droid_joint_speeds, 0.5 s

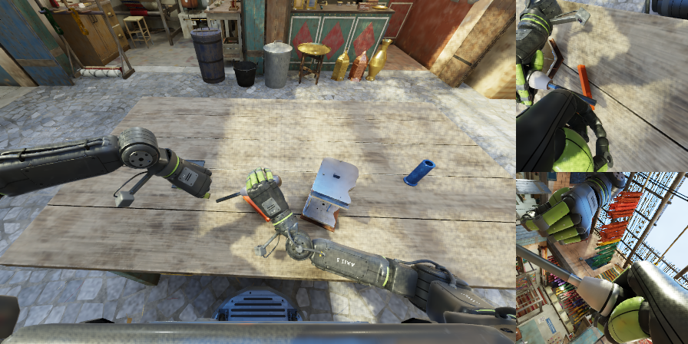R joints 23 33 -71 115 -93 -42 83, 438 16 162, 96 25 -14, -2 55 84, 0, tips 15 42 123, 21 49 125, 4 43 122, -12 47 121, -27 46 108. L joints 91 60 -99 123 87 -57 -57, 412 184 124, 45 18 -87, 30 89 34, 0, tips 18 -39 106, 19 -52 108, 7 -45 63, -10 -43 56, -22 -41 51. Torso joints 379. Base. Head 0 50. Camera 99 1 583, 64 0 -77, 0 -100 0

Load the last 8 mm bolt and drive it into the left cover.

[0.00, 0.00, 0.00, 0.00, 0.00, 0.00, 0.00, 1.00, 0.000, 0.000, 0.000, 0.000, 0.000, 0.000, 0.000, 0.000, 0.000, 0.000, 0.000, 0.000, -0.002, 0.001, 0.001, -0.05, 0.08, 0.00, 0.13, -0.11, 0.10, -0.26, 1.00, 0.000, 0.000, 0.000, 0.000, 0.000, 0.000, 0.000, 0.000, 0.000, 0.000, 0.000, 0.000, 0.000, 0.000, 0.000, 0.000, 0.000, 0.000, 0.000, 0.00, 0.00]
